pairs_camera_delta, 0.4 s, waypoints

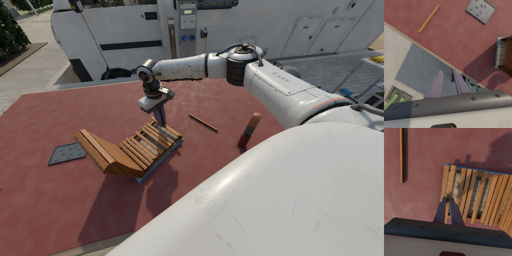R -147 -24 634, 1 65 76, -62 60 -50, 12. L -484 207 190, 0 65 76, 57 -63 53, 32. Base. Head -35 50. Camera 536, 0 -64 -77

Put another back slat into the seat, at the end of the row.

R: position x=-2 y=+1 z=+2 rotation rx=+0.0 ry=-0.2 rz=+0.2 grip=-4 | L: position x=+0 y=+0 z=+0
